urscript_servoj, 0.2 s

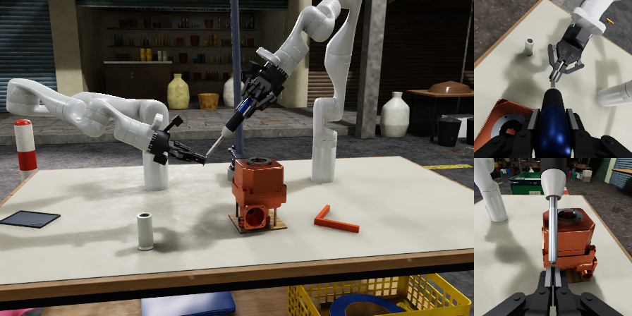R joints -68 80 -86 120 22 40 73, 398 -192 199, 0 91 -41, 100 0 0, 2. L joints 2 15 -33 98 -33 50 45, 398 -48 345, 0 -64 -77, -87 -38 32, 32. Camera 1592 -265 513, -96 15 -25, 16 99 0
servoj([-1.1866, 1.3972, -1.5037, 2.0969, 0.3781, 0.7043, 1.2777]) # right
rq_move(250) # right
servoj([0.0310, 0.2679, -0.5802, 1.7147, -0.5684, 0.8794, 0.7771]) # left
rq_move(160) # left

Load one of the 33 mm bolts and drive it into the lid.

servoj([-1.1749, 1.3652, -1.5047, 2.0979, 0.3750, 0.6991, 1.2593]) # right
rq_move(255) # right
servoj([0.0295, 0.2677, -0.5818, 1.7172, -0.5729, 0.8770, 0.7813]) # left
rq_move(189) # left
